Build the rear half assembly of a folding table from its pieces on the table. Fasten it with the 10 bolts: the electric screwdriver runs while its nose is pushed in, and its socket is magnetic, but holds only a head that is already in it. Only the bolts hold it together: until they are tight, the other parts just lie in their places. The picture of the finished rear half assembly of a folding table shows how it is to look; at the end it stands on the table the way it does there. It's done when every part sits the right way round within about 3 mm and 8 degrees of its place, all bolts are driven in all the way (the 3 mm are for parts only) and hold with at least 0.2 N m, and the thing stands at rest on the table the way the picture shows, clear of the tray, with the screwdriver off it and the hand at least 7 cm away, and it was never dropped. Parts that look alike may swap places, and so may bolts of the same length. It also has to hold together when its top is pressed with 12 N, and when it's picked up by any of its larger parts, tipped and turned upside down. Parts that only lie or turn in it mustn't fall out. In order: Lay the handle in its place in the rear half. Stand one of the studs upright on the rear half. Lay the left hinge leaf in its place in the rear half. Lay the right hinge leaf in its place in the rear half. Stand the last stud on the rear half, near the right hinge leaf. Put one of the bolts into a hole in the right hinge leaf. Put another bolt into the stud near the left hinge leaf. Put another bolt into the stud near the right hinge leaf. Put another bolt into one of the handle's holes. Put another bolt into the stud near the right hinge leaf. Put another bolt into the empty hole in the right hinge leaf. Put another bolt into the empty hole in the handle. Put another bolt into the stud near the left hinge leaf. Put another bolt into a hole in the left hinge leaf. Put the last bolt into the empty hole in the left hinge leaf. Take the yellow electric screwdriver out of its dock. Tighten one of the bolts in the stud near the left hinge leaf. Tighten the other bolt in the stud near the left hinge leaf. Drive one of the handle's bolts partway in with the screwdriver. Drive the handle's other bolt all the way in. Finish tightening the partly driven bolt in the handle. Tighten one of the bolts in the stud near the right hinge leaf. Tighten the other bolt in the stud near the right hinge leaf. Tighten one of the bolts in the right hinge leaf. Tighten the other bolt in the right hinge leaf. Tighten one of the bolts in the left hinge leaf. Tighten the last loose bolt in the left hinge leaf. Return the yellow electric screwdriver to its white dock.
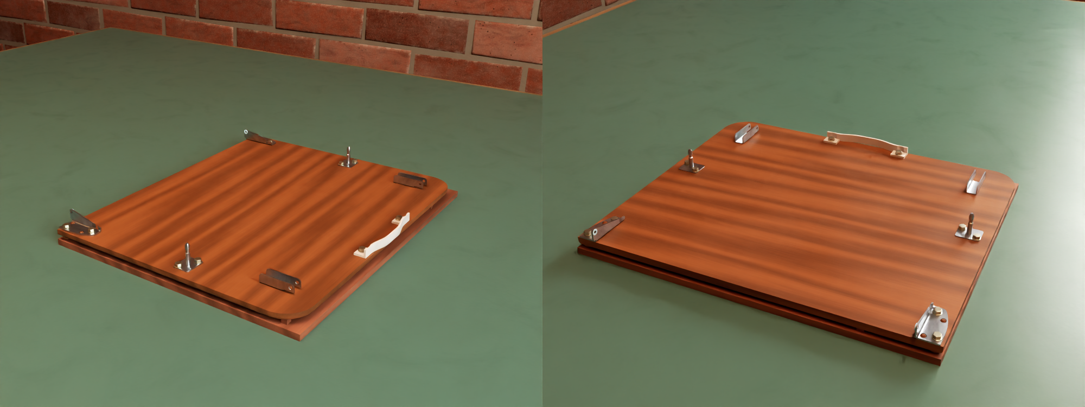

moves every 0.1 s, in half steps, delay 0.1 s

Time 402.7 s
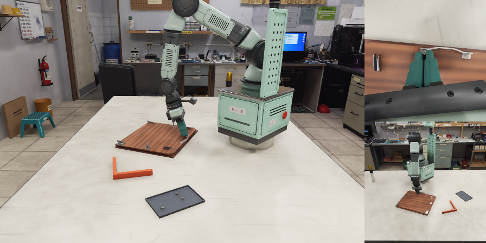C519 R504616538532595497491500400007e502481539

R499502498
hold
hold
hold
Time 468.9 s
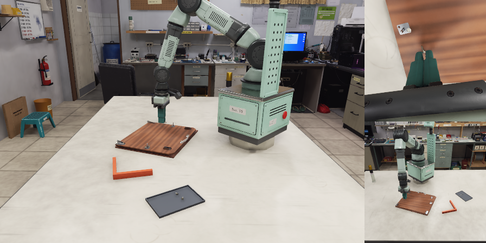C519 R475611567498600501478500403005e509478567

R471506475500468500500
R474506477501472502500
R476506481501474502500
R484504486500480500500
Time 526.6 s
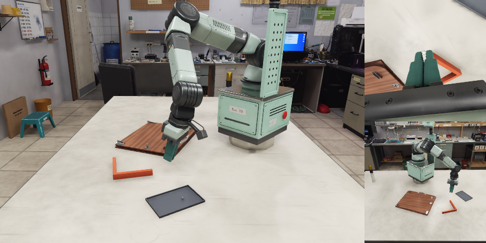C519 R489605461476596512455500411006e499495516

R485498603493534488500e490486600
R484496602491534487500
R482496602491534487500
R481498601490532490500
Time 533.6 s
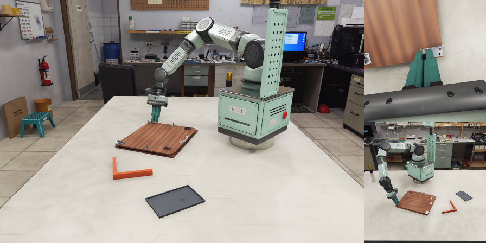C519 R465617584487592464406500535006e532507614

R498500501500500500504
hold
R500496500
R500484500
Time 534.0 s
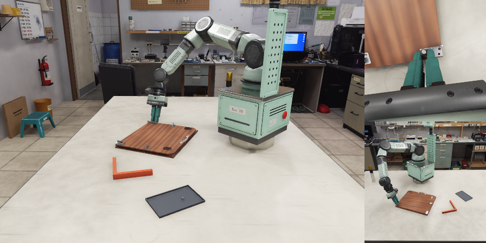C519 R465617584487592464406500535010e531506613

R502474504
R505470509
R504474512
R503480510
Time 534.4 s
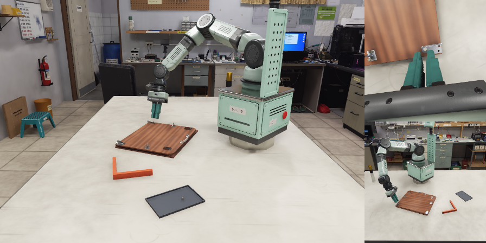C519 R466612585487592464406500535010e532502613

R501488506
R502496504
hold
hold
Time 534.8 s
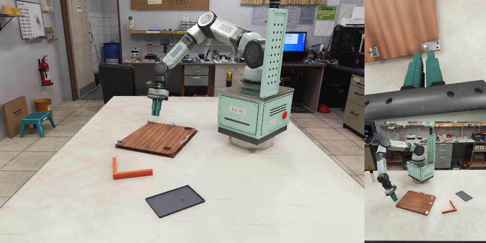C519 R466609586487592464406500535010e534500614

R500500500
hold
hold
hold
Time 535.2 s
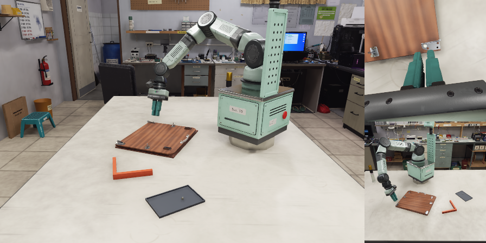C519 R466609586487592464406500535010e534500614

hold
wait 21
Re506510508
Re518524520
Re527538529
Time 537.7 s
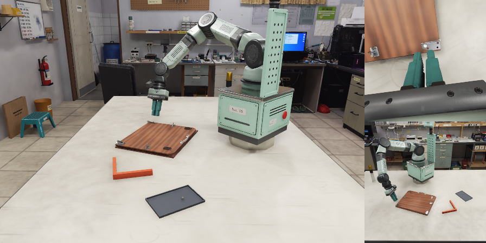C519 R466609586487592464406500535010e534501614

Re529544530
Re528546528
Re530552527
Re525548521
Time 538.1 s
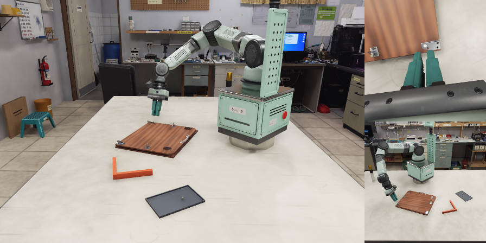C519 R466610587487592464406500535010e541510620

hold
hold
hold
hold
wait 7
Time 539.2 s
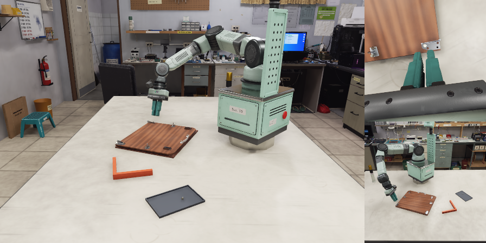C519 R466610586487592464406500535010e544516623

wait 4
R501496497500500500506
R502484487500498500500
R505476468502496499500
R514482438504490498500e484470486
R520490414505486497500
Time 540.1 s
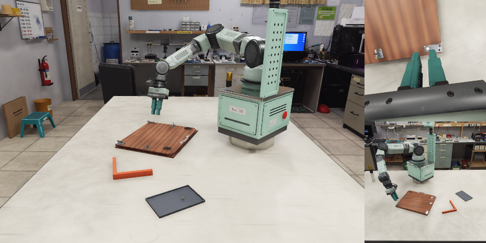C519 R467607583487593465406500533016e543513622

R521492403508486498500e460466472
R521492403508486498500
R522494397506484499500
R521496403506484499500e448470453
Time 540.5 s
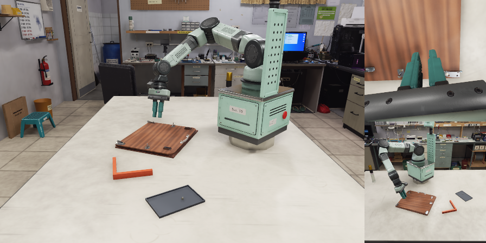C519 R471605563492595469403500523016e535505616

R521496398506484499500
R521498400508486498500e442476443
R524500401508486498500
R522502402506486499500
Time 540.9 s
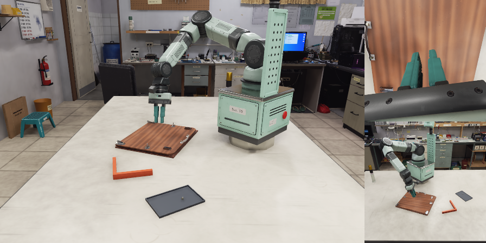C519 R475604542497596473401500512016e523499604

R521502400506486499500
R522502402506486499500e446494425
R522502402506484499500
R523504399507484501500
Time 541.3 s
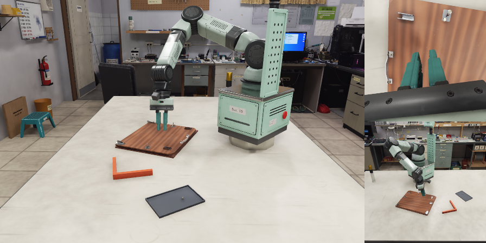C519 R480605520500598478400500501016e510495588

R521506400507486501500e455504411
R522508402507486501500
R522508402507486501500
R524508401507486501500e469516408
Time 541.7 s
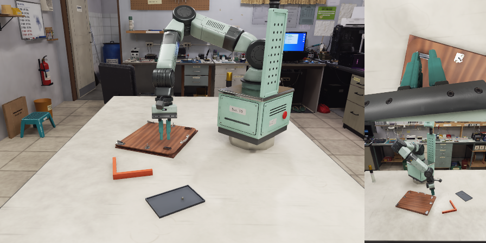C519 R484606498502599484400500490016e500496569

R524508401505486502500
R522508402505486502500
R523510399505486502500
R521512400507486501500e490528401
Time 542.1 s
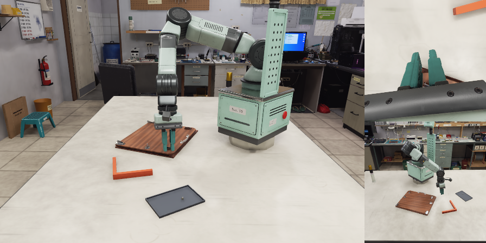C519 R489608477502599489402500480016e495499548

R521512403505486502500
R522512402505486502500
R520512406506486503500e508532405
R520514406506486503500
